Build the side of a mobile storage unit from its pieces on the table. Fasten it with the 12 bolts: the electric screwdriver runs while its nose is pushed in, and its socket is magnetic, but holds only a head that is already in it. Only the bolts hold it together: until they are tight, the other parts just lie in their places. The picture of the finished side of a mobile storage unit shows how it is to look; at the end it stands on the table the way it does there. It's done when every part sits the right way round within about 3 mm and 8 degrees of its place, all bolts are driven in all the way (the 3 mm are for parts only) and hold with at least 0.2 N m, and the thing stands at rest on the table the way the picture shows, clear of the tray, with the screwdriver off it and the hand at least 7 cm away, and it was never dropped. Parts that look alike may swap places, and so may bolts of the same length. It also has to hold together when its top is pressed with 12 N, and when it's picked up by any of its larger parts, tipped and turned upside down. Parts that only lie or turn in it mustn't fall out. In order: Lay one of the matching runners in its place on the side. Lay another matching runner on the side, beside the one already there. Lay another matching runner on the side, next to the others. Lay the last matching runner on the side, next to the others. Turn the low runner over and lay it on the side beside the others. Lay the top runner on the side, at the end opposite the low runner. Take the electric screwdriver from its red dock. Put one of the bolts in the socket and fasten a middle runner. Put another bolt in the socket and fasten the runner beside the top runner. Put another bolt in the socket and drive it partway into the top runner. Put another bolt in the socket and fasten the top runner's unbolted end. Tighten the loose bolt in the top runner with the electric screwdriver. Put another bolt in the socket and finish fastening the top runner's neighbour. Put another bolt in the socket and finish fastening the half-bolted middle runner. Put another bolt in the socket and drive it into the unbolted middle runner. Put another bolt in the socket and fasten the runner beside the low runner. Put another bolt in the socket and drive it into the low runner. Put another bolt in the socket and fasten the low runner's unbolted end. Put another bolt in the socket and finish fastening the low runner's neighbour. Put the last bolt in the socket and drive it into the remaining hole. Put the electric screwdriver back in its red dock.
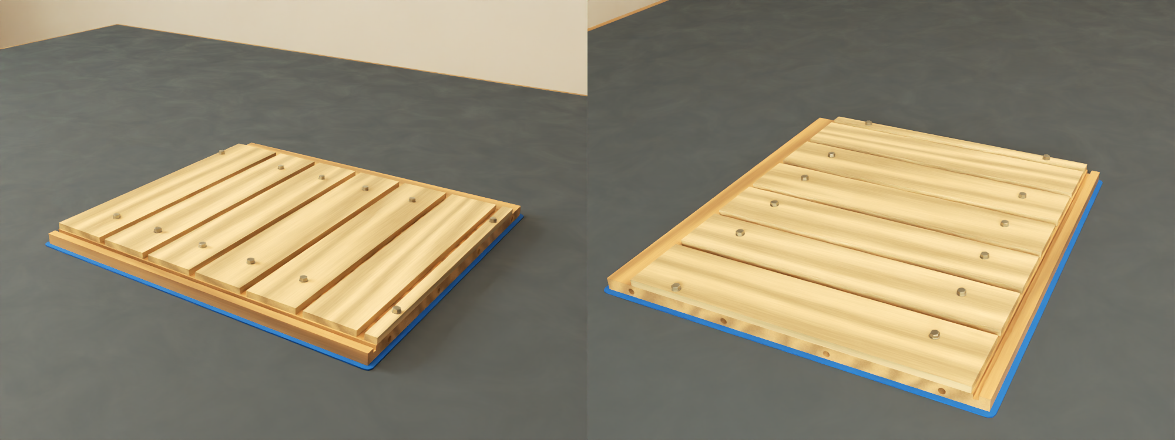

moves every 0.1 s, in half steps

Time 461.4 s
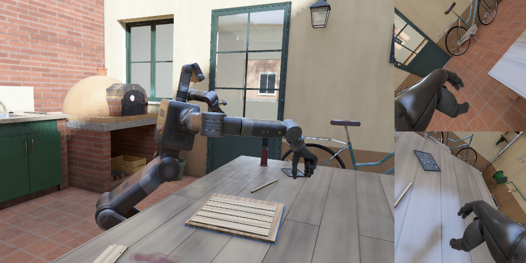C508 R613585549499600500586500550061t515509624i524585626m506585626r490540566l479539559e517532528 L546561745499600500430499428039t515480624i524426626m506426626r490460566l479461560e481510791

B494492488
B489483477
B483475465
B477469455
B471462445
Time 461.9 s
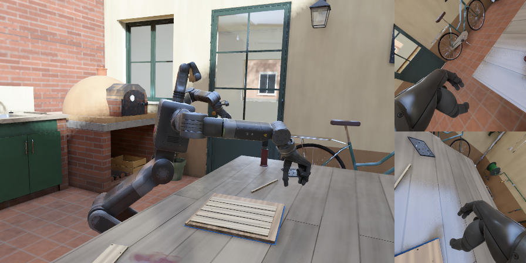C508 R593585518499600500592501539061t515509624i524585626m506585626r490540566l479539559e499532512 L551562721499600500422499438039t515480624i524426626m506426626r490460566l479461560e490510777

B467457438
B463453431
B461451427
B460449424
B459448423
